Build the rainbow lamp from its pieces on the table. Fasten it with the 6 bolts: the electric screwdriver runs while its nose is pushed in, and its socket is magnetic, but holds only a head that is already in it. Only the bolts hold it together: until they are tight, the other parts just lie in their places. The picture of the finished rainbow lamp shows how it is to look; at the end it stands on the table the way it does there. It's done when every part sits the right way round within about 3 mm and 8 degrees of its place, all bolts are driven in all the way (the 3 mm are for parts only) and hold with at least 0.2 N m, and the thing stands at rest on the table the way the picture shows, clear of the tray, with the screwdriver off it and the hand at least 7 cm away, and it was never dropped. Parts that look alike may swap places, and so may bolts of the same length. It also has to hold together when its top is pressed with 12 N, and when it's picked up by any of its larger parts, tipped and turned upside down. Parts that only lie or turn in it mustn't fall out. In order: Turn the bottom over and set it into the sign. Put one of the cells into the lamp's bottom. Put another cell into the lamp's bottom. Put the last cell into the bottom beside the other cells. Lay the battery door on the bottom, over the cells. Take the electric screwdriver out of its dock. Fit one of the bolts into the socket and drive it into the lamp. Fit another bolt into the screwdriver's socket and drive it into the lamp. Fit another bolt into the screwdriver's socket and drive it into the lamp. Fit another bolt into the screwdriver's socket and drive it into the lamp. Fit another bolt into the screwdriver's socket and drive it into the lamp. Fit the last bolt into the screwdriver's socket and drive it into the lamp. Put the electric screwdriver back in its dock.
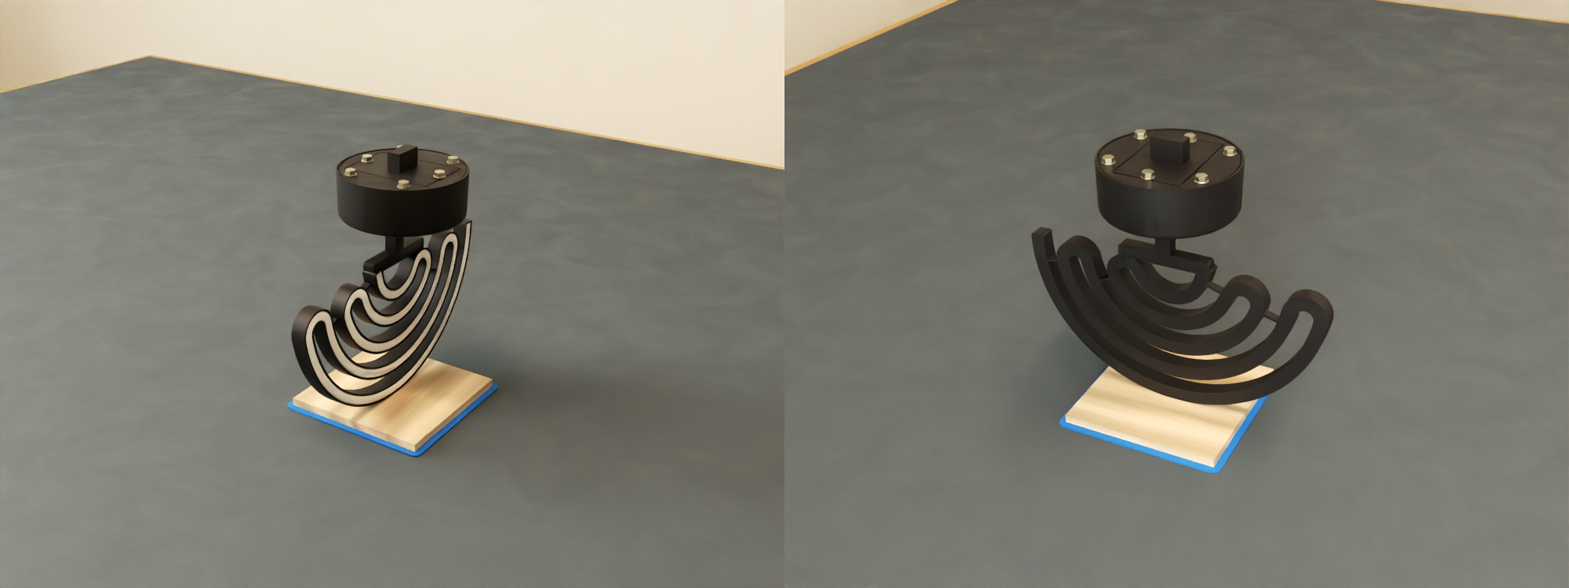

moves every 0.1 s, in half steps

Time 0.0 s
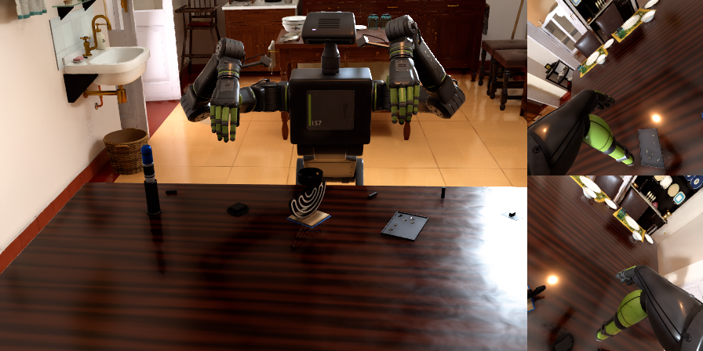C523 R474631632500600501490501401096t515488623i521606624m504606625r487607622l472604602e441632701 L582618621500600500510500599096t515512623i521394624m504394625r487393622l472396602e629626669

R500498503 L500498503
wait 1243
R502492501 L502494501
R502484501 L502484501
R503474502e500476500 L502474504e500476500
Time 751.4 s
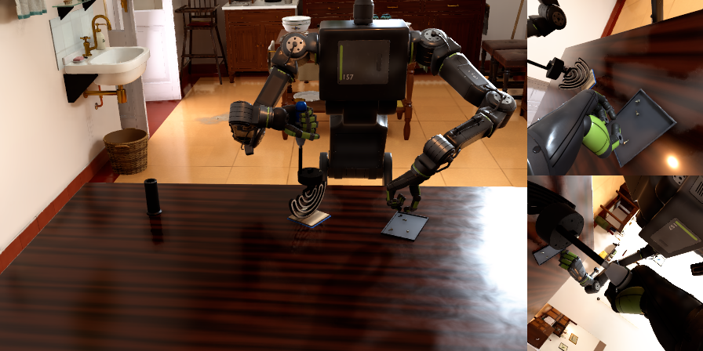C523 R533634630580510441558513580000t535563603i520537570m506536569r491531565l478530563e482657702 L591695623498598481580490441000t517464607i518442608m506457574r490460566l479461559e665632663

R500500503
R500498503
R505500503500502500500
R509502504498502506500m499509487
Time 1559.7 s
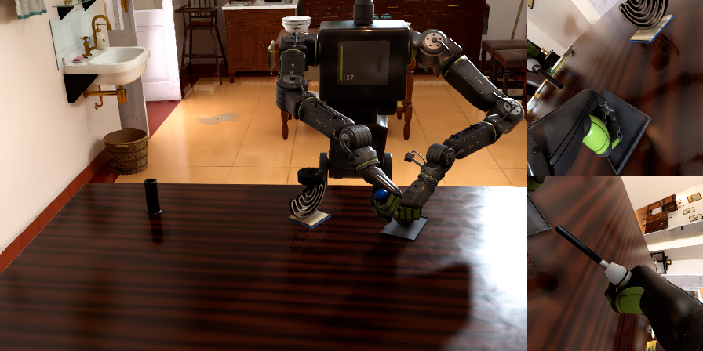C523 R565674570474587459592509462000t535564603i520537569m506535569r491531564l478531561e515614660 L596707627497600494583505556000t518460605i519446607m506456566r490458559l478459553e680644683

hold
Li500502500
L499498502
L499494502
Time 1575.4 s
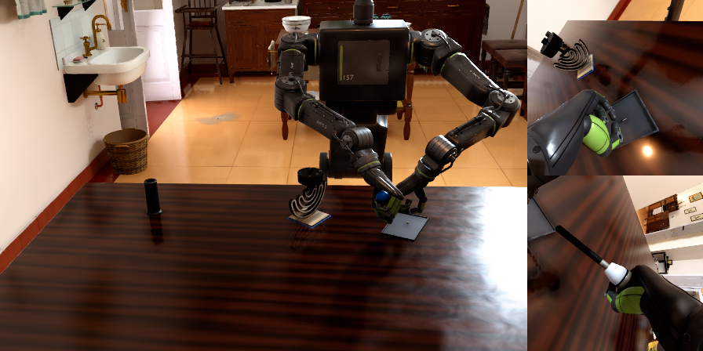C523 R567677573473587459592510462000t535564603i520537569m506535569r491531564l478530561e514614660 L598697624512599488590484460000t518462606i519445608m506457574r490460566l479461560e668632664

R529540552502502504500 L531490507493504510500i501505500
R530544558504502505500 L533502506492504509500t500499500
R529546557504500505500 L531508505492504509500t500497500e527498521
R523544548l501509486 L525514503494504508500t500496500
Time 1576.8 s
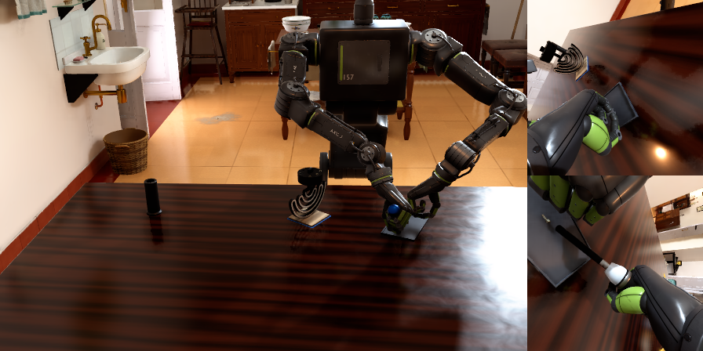C523 R576694589469587462591516461000t535564603i520537569m506535569r491531564l478530561e515619661 L607702624502598480589489457000t517459606i519450607m507456567r491460560l479461554e677633671

Lm500500497r499499498l500499498
Lt504479485m500499498
Rl500509487 Li505519484m500499498l500499499
Lr500499499l500499499
Rr499510491 Li505519485
Lt504480485r500498499
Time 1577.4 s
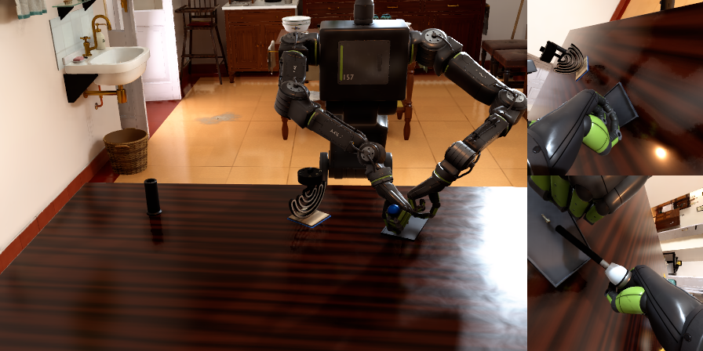C523 R576694589469587462591516461000t535564603i520537569m506535569r491531564l478531561e515619661 L607702624502598480589489457000t517458606i519450608m507455564r490457557l478459552e677633671

Li505518485
Lt503481486i504517486m500500501
Lt504480485i505518485
hold
Rm499511491
hold
hold
hold
hold
hold
hold
Rm500511490
hold
hold
Rr499510491
hold
hold
hold
hold
hold
hold
hold
hold
hold
hold
hold
hold
hold
hold
hold
hold
hold
hold
Rl500509486
hold
hold
hold
Rm500511491
hold
hold
hold
hold
hold
hold
hold
hold
Rm500511490
hold
hold
Rl501509486
hold
hold
hold
hold
hold
hold
hold
hold
hold
Rl500509486
hold
hold
hold
hold
hold
hold
hold
hold
hold
Rr499510490
hold
hold
hold
Rl500509487
hold
hold
Rr499510491
hold
Rm499512491
hold
hold
hold
hold
hold
hold
Rm500511490
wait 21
Rm500511490
hold
hold
Rl500509486
hold
hold
hold
hold
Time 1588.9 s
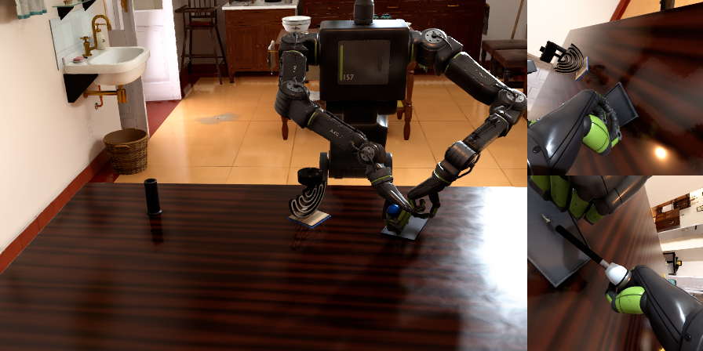C523 R576694589469587462591516461000t535564603i520537569m506535569r491531564l478530561e515619661 L607702624502598480589489457000t517458606i519450608m507455564r490457557l478459552e677633671

R499500504 L494490501498498499500
R500504507500502497500r498510491 L490482498498496499500
R499506512 L485478497500494497500
R498506510500500497500 L483476496498492496500
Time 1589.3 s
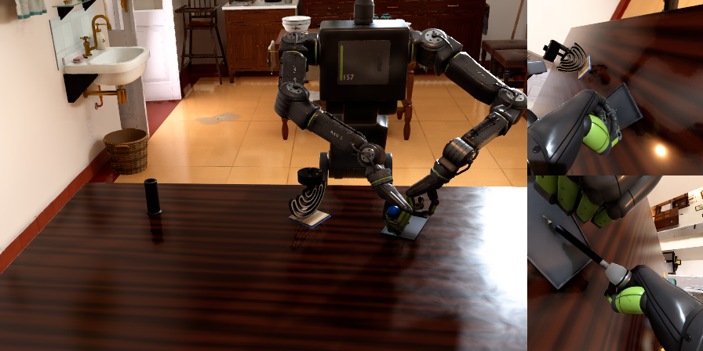C523 R576695590469587462591515461000t535564603i520537569m506535569r491531564l478530561e515620661 L605699624504598480591488459000t517458606i519450608m507455564r490457557l478459552e676632671

R500504507 L485478497498492496500
R501502506r499510491 L487482498
R501500506 L493488500500498500500
L497494500
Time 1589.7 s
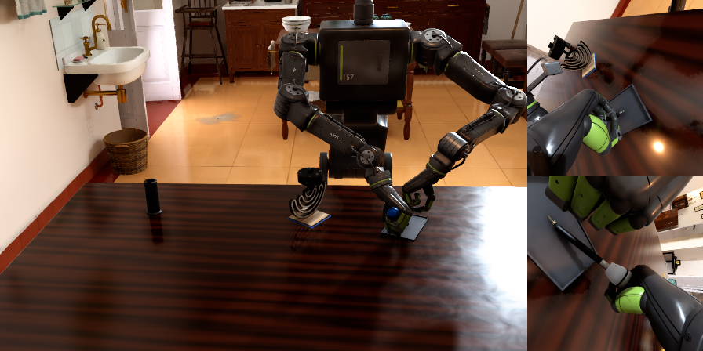C523 R576697590470587462591514461000t535564603i520537569m506535569r491531564l478530561e515621662 L603696623506598479592487463000t517458606i519450608m507455564r490457557l478459552e676631669

R499498504
Rm500512491
hold
hold
hold
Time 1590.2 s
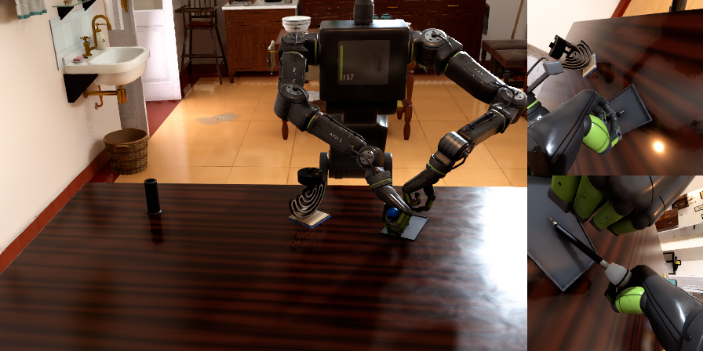C523 R576697590470587462591514461000t535564603i520537569m506535569r491531564l478530561e515621662 L603696623506598479592487463000t517458606i519450608m507455564r490457557l478459552e676631669

hold
Rl501509486
hold
hold
Rm500511490
Rr499510491
hold
hold
hold
hold
hold
hold
hold
Rl500509486
hold
hold
hold
hold
Rm499511491
hold
hold
hold
hold
hold
hold
Rm500511490
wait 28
Rm500512491
hold
hold
hold
hold
hold
hold
hold
Rm500511490
hold
hold
Rl500508487
hold
hold
hold
hold
hold
hold
hold
hold
hold
hold
hold
Rl500509486
hold
Rm499511491
hold
hold
Rl501509486
hold
hold
hold
Rm500511490
hold
hold
hold
hold
hold
hold
hold
hold
hold
hold
hold
hold
hold
hold
Rl500509486
hold
hold
hold
hold
hold
hold
hold
hold
hold
hold
Rr499510490
hold
hold
Rm500512491
hold
hold
Rr499510491
hold
hold
hold
hold
hold
Rm500511490
hold
hold
hold
hold
hold
hold
Rr498510491
hold
hold
hold
hold
Rr499510491
hold
hold
hold
hold
hold
hold
hold
hold
hold
hold
Rm499511491
hold
hold
Rr499510491
hold
hold
hold
hold
hold
hold
Rm500511490
hold
hold
hold
hold
hold
hold
hold
hold
hold
hold
hold
hold
hold
hold
hold
hold
hold
hold
hold
Rl500509487
hold
L495504507
L495512511
L494520515
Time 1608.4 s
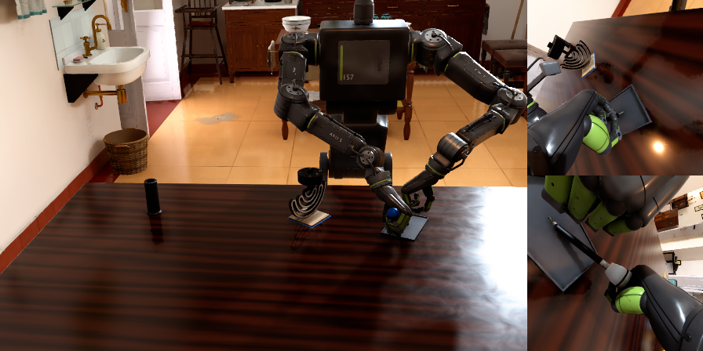C523 R576697590470587462591514461000t535564603i520537569m505535569r491531564l478531562e515621662 L602697624506598479592487463000t517458606i519450608m507455564r490457557l478459552e676632670

Rm500512491 L495522518498498499500
L493522514
L492522511
L493518507
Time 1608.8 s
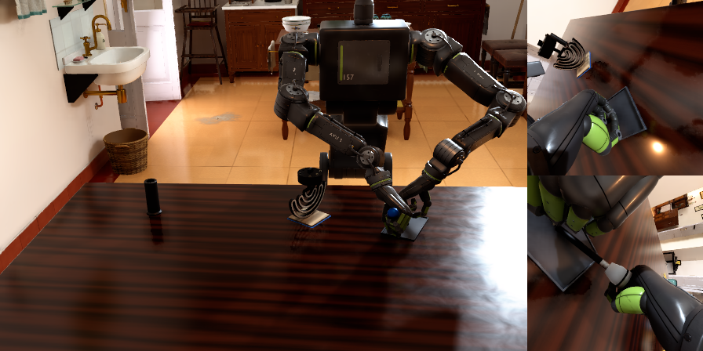C523 R576697591470587462591514461000t535564603i520537569m506535569r491531564l478531562e515621662 L601703626506597479592486464000t517458606i519450608m507455564r490457557l478459552e675634671

L495512504
L496510502
L499508502
Rm500511490 L499504502
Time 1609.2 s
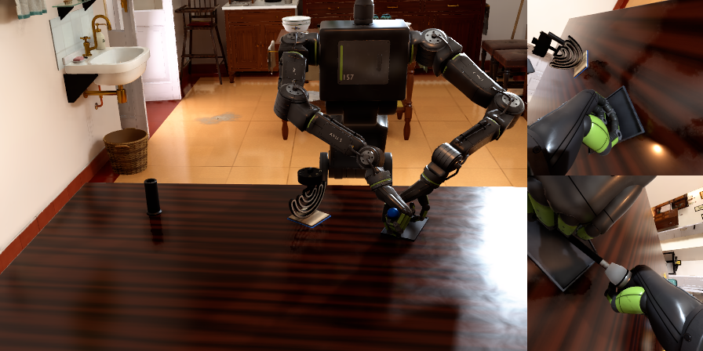C523 R576697590470587462591514461000t535564603i520537569m506535569r491531564l478531562e515621662 L600706626506597479592486464000t517458606i519450608m507455564r490457557l478459552e674636671

L499500502
Rl500509486 L499500502t504479484
Li505519484
Lm500500499
hold
hold
hold
hold
hold
hold
Rl501509486
hold
hold
hold
Rr499510490
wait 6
Rr499510491
Rl500508486
hold
hold
hold
hold
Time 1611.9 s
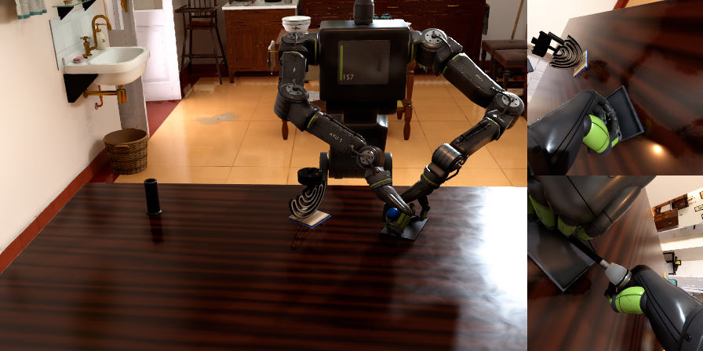C523 R576697591470587462591514461000t535564603i520537569m506535569r491531564l478530561e515621662 L600706626506598479592486464000t517458606i519450607m507455563r490457557l478459552e674636671

hold
hold
hold
hold
hold
hold
Rm499511491
hold
hold
Rl501509487
hold
hold
hold
hold
hold
hold
Rm500511490
hold
hold
hold
hold
Rl500509487
hold
hold
hold
hold
Rr498510491
hold
hold
hold
Rr499510491
hold
hold
hold
hold
hold
hold
Rl500508486
hold
hold
hold
hold
Rr499510491
hold
hold
hold
hold
hold
Rm500512491l501509486
hold
hold
hold
hold
hold
hold
hold
Rm500511490
hold
hold
hold
hold
hold
hold
hold
hold
hold
hold
hold
hold
hold
hold
Rl500509487
hold
hold
hold
hold
hold
hold
hold
Ri500508489
hold
hold
hold
hold
Ri501507488
Rl500508486
Rm499511491
hold
hold
hold
Rr499510490
Rm500511490
hold
hold
hold
hold
hold
Rl501509486
hold
hold
Rr499510491
hold
hold
hold
hold
hold
hold
Ri501507488
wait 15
Rl500508486
hold
hold
hold
hold
hold
hold
hold
Rm500512491
hold
hold
hold
hold
Rm500511490
Rl501509486
hold
hold
Ri500507487r498510491
hold
hold
hold
Rr499510491
hold
hold
hold
Ri501507488
hold
hold
Rl500509487
hold
hold
hold
hold
hold
hold
hold
hold
Rr499510491
hold
hold
hold
hold
hold
R501496506
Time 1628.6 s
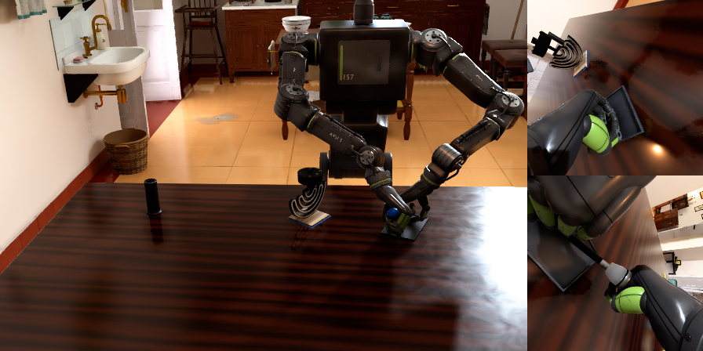C523 R576697591470587462591514461000t535564602i520537569m506535569r491531564l478531561e515621662 L600706626506598479592486464000t517458606i519450607m507455563r490457557l478459552e674636671

R501494508
R501494508497500500500
Rm499511491
R501496506
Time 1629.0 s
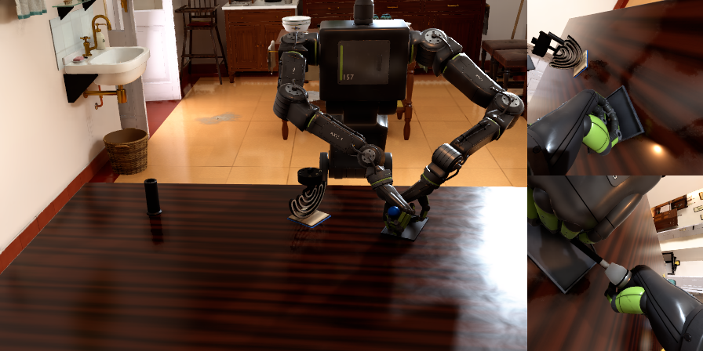C523 R577697592470587461591514461000t535564602i520537569m505535569r491531564l478531562e514621662 L600706626506597479592486464000t517458606i519450607m507455563r490457557l478459552e674636671

hold
hold
hold
hold
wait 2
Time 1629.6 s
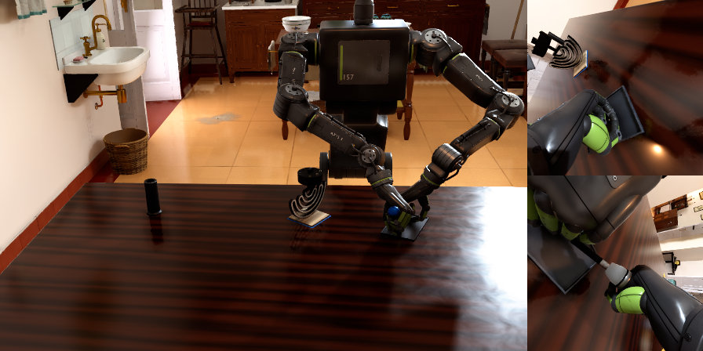C523 R577697592470587461591514461000t535564602i520537569m505535569r491531564l478531562e514621662 L600706626506598479592486464000t517458606i519450607m507455563r490457557l478459552e674636671

hold
Rl500508486
Rm500511490
hold
hold
hold
hold
hold
hold
hold
hold
hold
Rl501509486
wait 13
Rm500512491
hold
hold
hold
hold
hold
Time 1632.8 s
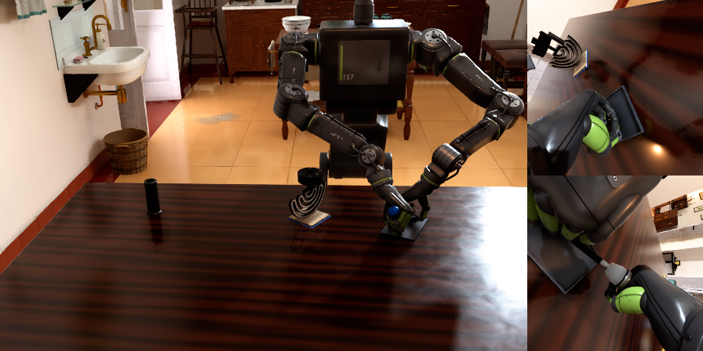C523 R577697592470587461591514461000t535564602i520537569m506535569r491531564l478531561e514621662 L600706626506598479592486464000t517458606i519450607m507455563r490457557l478459552e674636671

Rm500511490
hold
hold
hold
Rr499510490
hold
hold
hold
Rl500509486
hold
Rr499510491
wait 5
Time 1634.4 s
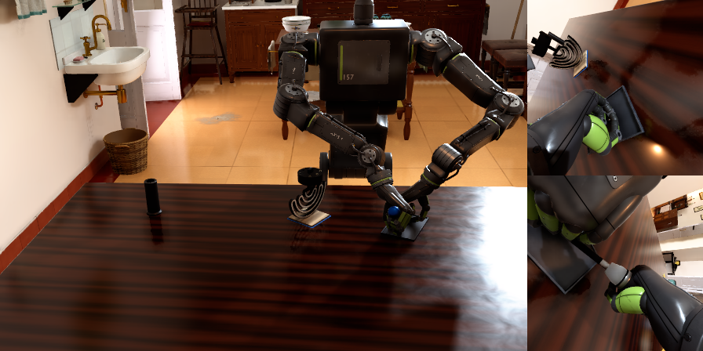C523 R577697592470587461591514461000t535564602i520537569m506535569r491531564l478530561e514621662 L600706626506598479592486464000t517458606i519450607m507455563r490457557l478459552e674636671

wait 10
Rl500509487
hold
hold
hold
hold
hold
hold
Rm499512491
Ri500508489
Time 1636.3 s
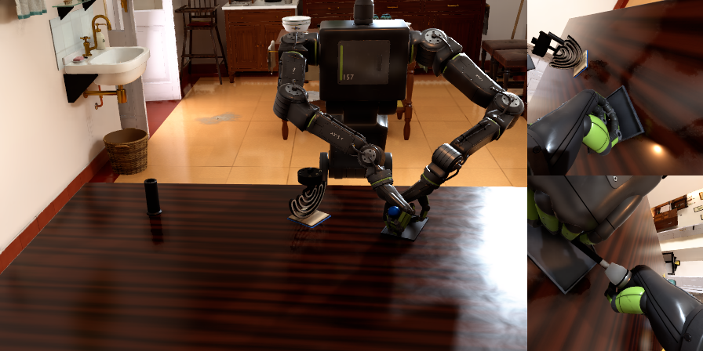C523 R577697592470587461591514461000t535564602i520537569m506535569r491531564l478531561e514621662 L600706626506598479592486464000t517458606i519450607m507455563r490457557l478459552e674636671

Rr498510491
hold
R498498503
Rm500511490
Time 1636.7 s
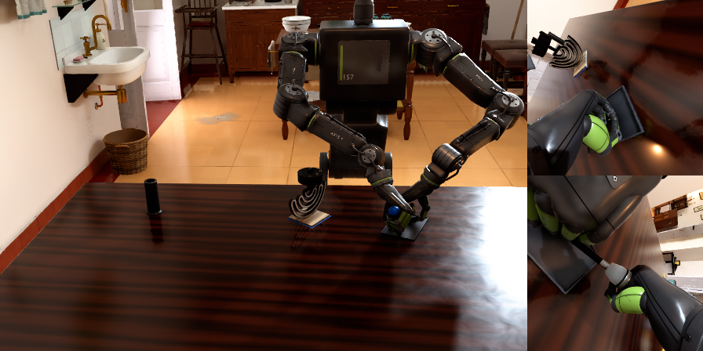C523 R577697592470587461591514461000t535564602i519537569m505535569r490532564l478531562e514621662 L600706626506598479592486464000t517458606i519450607m507455563r490457557l478459552e674636671

R498498506i501507488
Rr499510491l500508486
hold
hold
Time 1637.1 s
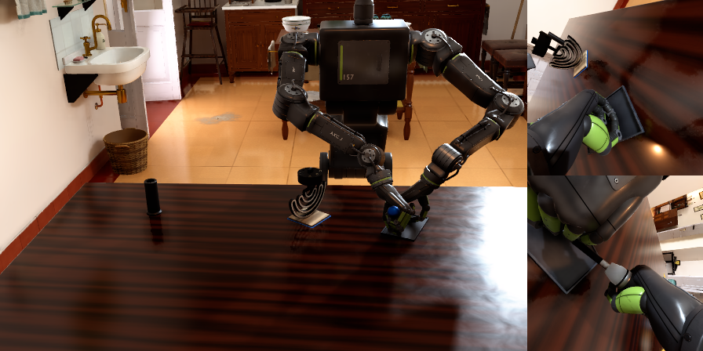C523 R577697592470587461591514461000t535564602i520537569m505535569r491532564l478531562e514621662 L600706626506598479592486464000t517458606i519450607m507455563r490457557l478459552e674636671

hold
hold
hold
hold
Rl501509486
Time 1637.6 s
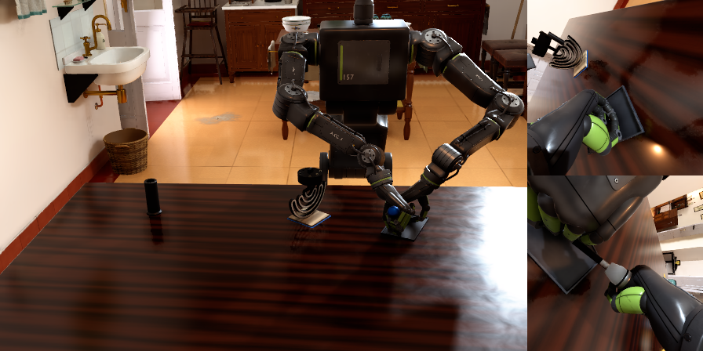C523 R577697592470587461591514461000t535564602i520537569m505535569r491532564l478531562e514621662 L600706626506598479592486464000t517459606i519450607m507455563r490457557l478459552e674636671

hold
hold
Rr499510490
Rm500511490
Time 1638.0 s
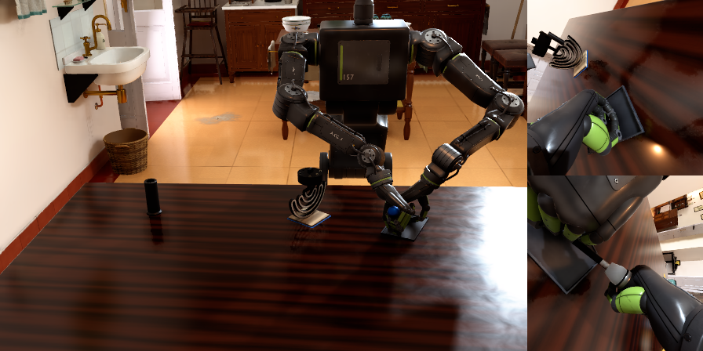C523 R577697592470587461591514461000t535564602i520537569m505535569r491531564l478531562e514621662 L600706626506598479592486464000t517459606i519450607m507455563r490457557l478459552e674636671

Ri501507488
hold
hold
hold
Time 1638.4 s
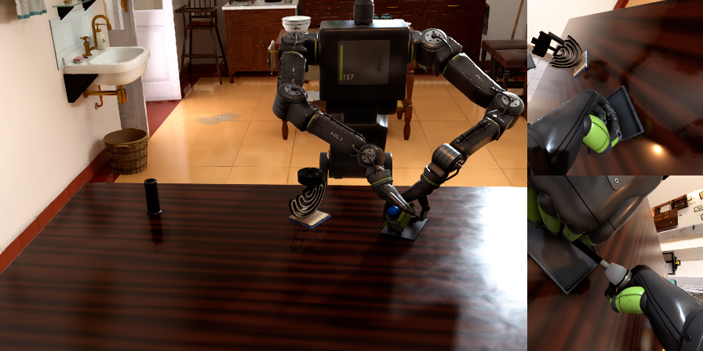C523 R577697592470587461591514461000t535564602i520537569m505535569r491531564l478531562e514621662 L600706626506598479592486464000t517458606i519450607m507455563r490457557l478459552e674636671

hold
hold
hold
hold
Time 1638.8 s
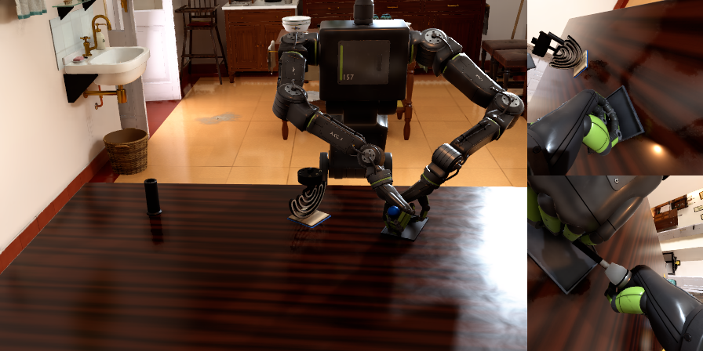C523 R577697592470587461591514461000t535564602i520537569m505535569r491531564l478531562e514621662 L600706626506598479592486464000t517458606i519450607m507455563r490457557l478459552e674636671

hold
hold
hold
hold
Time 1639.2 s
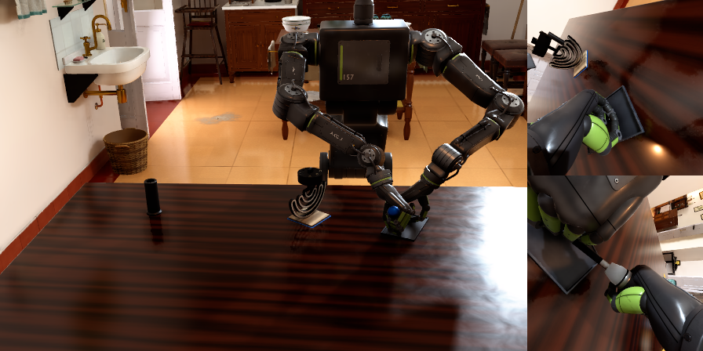C523 R577697592470587461591514461000t535564602i520537569m505535569r491531564l478531562e514621662 L600706626506598479592486464000t517458606i519450607m507455563r490457557l478459552e674636671

Rr500510491
hold
hold
hold
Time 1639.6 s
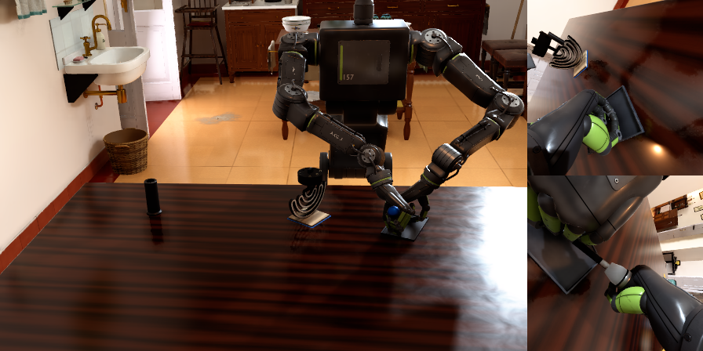C523 R577697592470587461591514461000t535564602i520537569m505535569r492532564l478531562e514621662 L600706626506598479592486464000t517458606i519450607m507455563r490457557l478459552e674636671

Rr499510491
Rl500508486
hold
hold
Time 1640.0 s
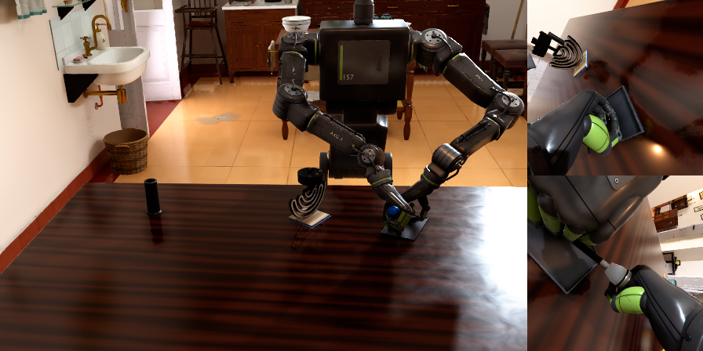C523 R577697592470587461591514461000t535564602i520537569m505535569r491532564l478530561e514621662 L600706626506598479592486464000t517458606i519450607m507455563r490457557l478459552e674636671

hold
Ri501507487r498510491
hold
hold
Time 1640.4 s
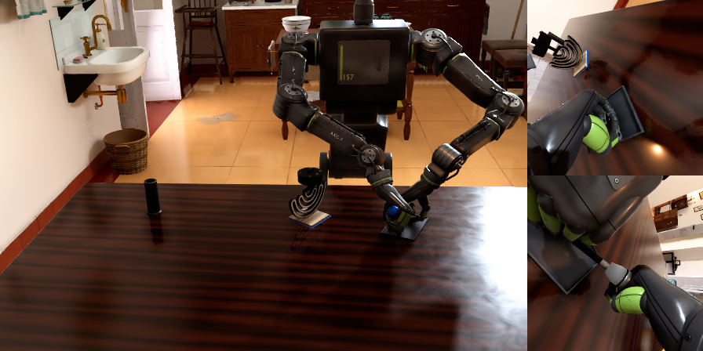C523 R577697592470587461591514461000t535564602i520537569m505535569r491531564l478530561e514621662 L600706626506598479592486464000t517458606i519450607m507455563r490457557l478459552e674636671

hold
hold
hold
hold
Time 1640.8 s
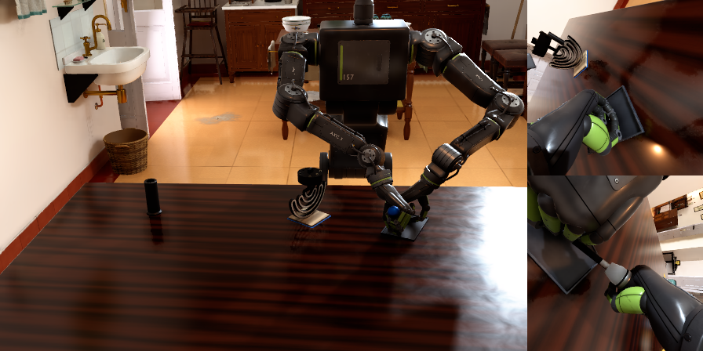C523 R577697592470587461591514461000t535564602i520537569m505535569r491531564l478530561e514621662 L600706626506598479592486464000t517458606i519450607m507455563r490457557l478459552e674636671

hold
Rl501509486
hold
hold
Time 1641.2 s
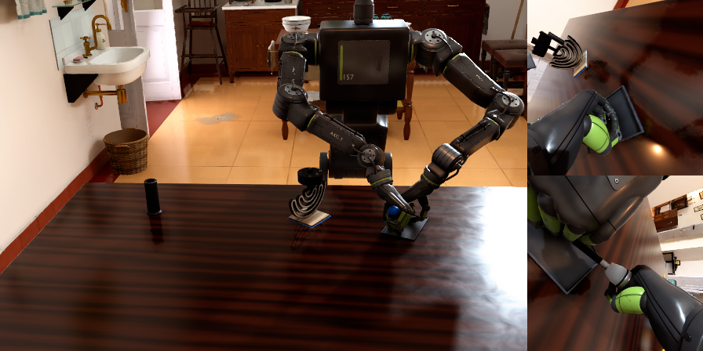C523 R577697592470587461591514461000t535564602i520537569m505535569r491531564l478531561e514621662 L600706626506598479592486464000t517458606i519450607m507455563r490457557l478459552e674636671

Ri500507488r499510490
hold
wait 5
Ri501507488r499510491
hold
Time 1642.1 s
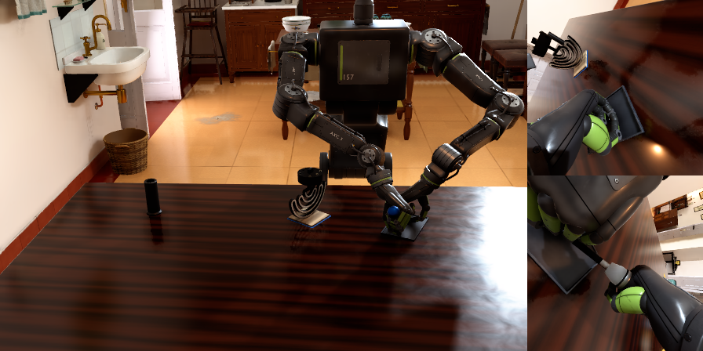C523 R577697592470587461591514461000t535564602i520537569m505535569r491531564l478531561e514621662 L600706626506598479592486464000t517458606i519450607m507455563r490457557l478459552e674636671

hold
Li505519485
hold
hold
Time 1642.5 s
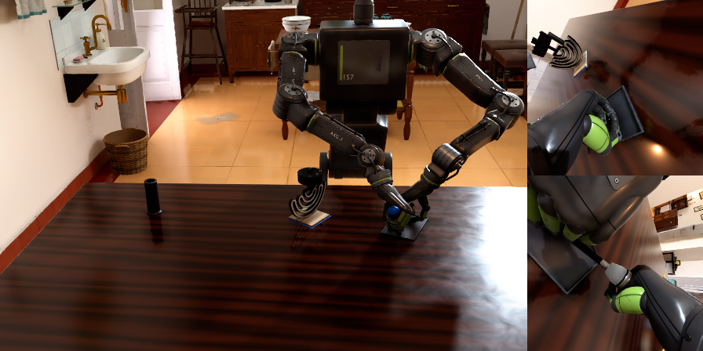C523 R577697592470587461591514461000t535564602i520537569m505535569r491531564l478531561e514621662 L600706626506598479592486464000t517459606i519450608m507455563r490457557l478459552e674636671

Lt504480485i505518485
hold
hold
Lt504479484i505519484
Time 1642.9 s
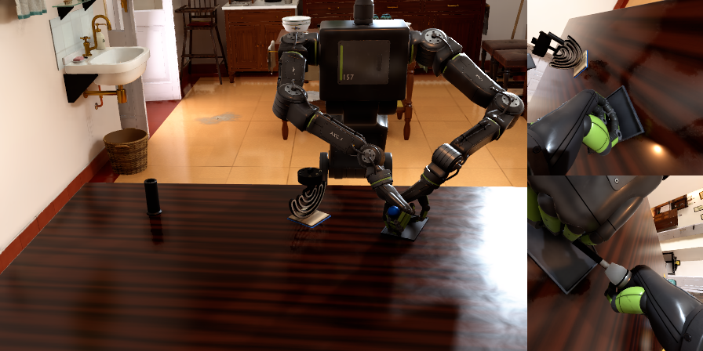C523 R577697592470587461591514461000t535564602i520537569m505535569r491531564l478531561e514621662 L600706626506598479592486464000t517459606i519450607m507455563r490457557l478459552e674636671

hold
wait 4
Li505519485
hold
Lt504479485
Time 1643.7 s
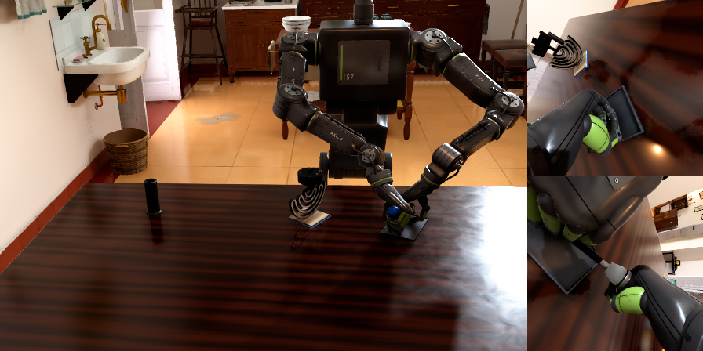C523 R577697592470587461591514461000t535564602i520537569m505535569r491531564l478531561e514621662 L600706626506598479592486464000t517459606i519450608m507455563r490457557l478459552e674636671

Rl500508486 Lt504480485i505518485
hold
hold
Lt504479484i505519484
